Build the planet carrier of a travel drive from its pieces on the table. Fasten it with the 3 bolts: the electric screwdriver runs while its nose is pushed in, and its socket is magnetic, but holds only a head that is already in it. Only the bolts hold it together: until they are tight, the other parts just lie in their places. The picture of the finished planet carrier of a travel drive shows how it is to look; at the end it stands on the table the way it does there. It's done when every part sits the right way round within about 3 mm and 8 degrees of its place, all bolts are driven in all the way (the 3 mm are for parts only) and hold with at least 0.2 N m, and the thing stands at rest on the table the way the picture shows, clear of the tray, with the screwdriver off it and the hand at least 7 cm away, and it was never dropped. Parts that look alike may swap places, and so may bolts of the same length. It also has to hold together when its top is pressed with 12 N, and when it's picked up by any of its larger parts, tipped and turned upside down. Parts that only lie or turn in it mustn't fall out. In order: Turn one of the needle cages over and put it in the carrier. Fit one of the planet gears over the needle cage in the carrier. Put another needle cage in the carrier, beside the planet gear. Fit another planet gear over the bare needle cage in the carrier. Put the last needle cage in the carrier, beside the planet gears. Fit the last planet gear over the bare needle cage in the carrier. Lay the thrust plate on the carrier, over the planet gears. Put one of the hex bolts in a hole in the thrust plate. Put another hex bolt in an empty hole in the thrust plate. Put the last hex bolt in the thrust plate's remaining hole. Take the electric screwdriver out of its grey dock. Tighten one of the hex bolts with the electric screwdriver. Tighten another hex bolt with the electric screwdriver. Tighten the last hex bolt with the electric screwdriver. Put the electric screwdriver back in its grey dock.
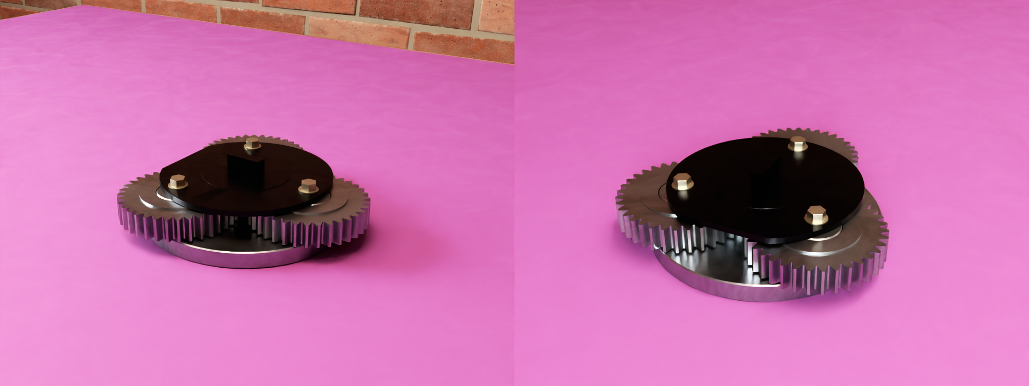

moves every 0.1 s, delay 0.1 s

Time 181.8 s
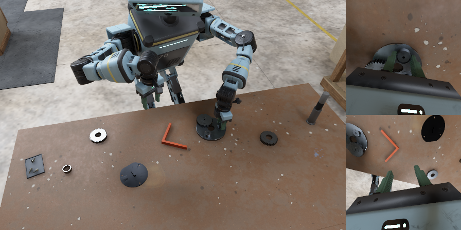C547 R476700459500600500426500433057e407670481 L562763482501600499523499403037e592680547

L499504500
L499503501
L499502501
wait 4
L499502500500500500517
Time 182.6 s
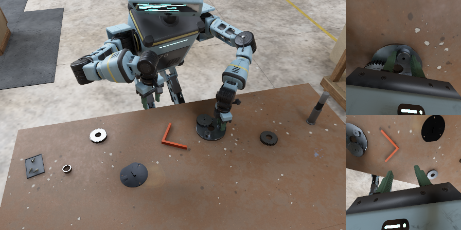C547 R476700459500600500426500433057e407670481 L562764482501600499523499403037e592680547

hold
hold
hold
hold
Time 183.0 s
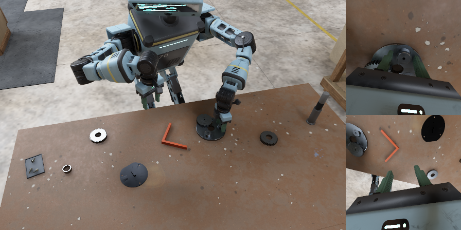C547 R476700459500600500426500433057e407670481 L562764482501600499523499403054e592681547

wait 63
L500497500
L501489500
L503479499500500499500
L508469498500502498500
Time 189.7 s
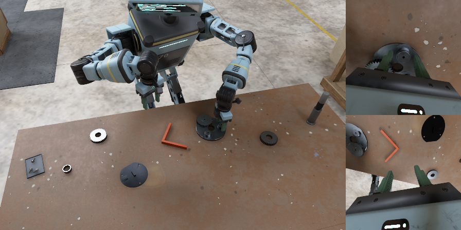C547 R476700459500600500426500433057e407670481 L563758481502600499523499403054e593678548

L519470495500505496511
L534483489500508492500
L545496484500511488515
L549504484500512487500
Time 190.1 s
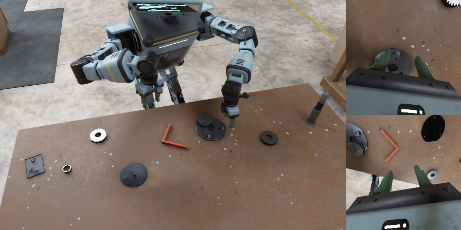C547 R476700459500600500426500433057e407670481 L576751477513599498512497401074e592674548

L550505485500512487509
L551503485500512487500
L551501485500513487508
L549501486500513487500
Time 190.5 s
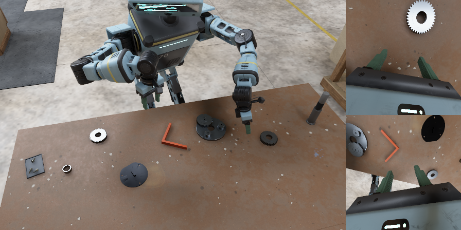C547 R476700459500600500426500433057e407670481 L598753471531595494493497400091e591678547

L548501486499512487508
L546503486499511488500
L539504488499510489504
L528504490499507492500
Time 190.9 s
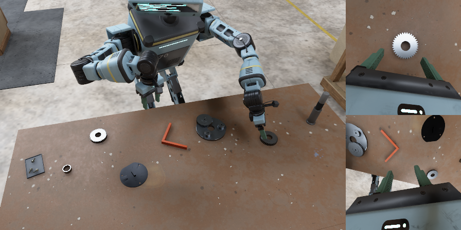C547 R476700459500600500426500433057e407670481 L617754465545588488476499403103e590683546

L516502494500504495500
L507501497500502498500
L502500499
hold
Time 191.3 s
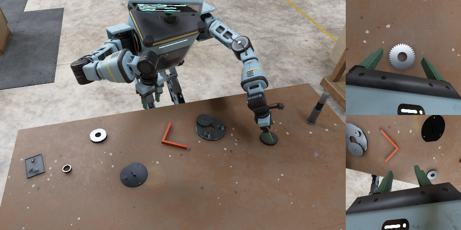C547 R476700459500600500426500433057e407670481 L622754463548586486472500404103e589685545

hold
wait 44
L500502500
L500508501
L500515500
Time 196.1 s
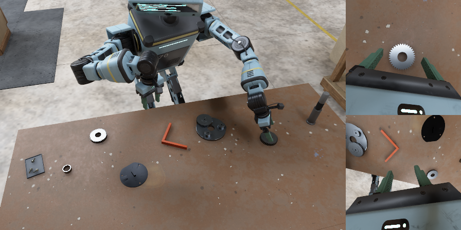C547 R476700459500600500426500433057e407670481 L622755463549586486472500404103e589686545

L501520499
L500520498
L499518499
L499513500
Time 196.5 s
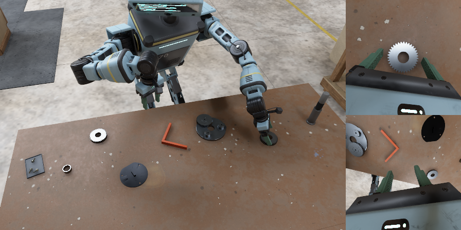C547 R476700459500600500426500433057e407670481 L622764463548586486472500404103e586693543

L500507501
L500502500
hold
L500500500500500500472
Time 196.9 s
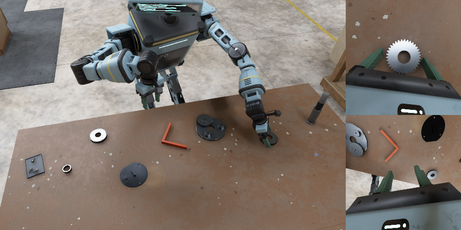C547 R476700459500600500426500433057e407670481 L622766463549586486472500404103e586694543

hold
hold
hold
hold
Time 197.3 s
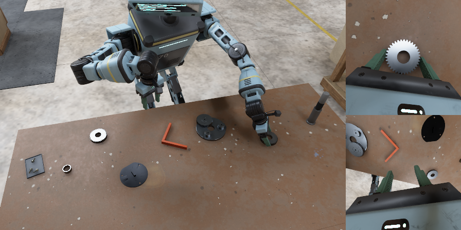C547 R476700459500600500426500433057e407670481 L622766463548586486472500404087e586694543

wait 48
L500494500
L500486499
L498472499
L494460501
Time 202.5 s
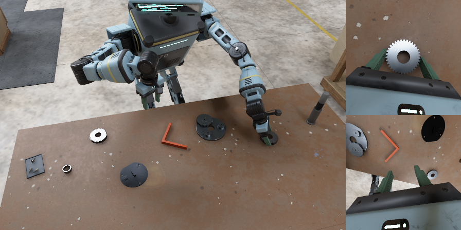C547 R476700459500600500426500433057e407670481 L621761463548586486472500404087e588690544

L483462505499498500500
L469474510500497500500
L459486514500496499500
L455493515500495499500
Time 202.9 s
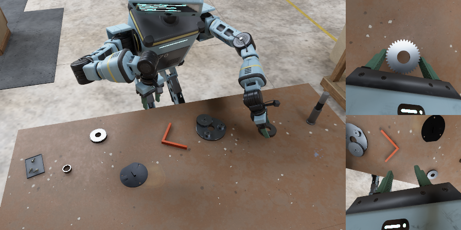C547 R476700459500600500426500433057e407670481 L610749467549586487476499403087e591677547

L453498516500495500500e496490499
Re500500500 L452499516500495500500
L453499515500495500500e490492495
L451502516501495500500
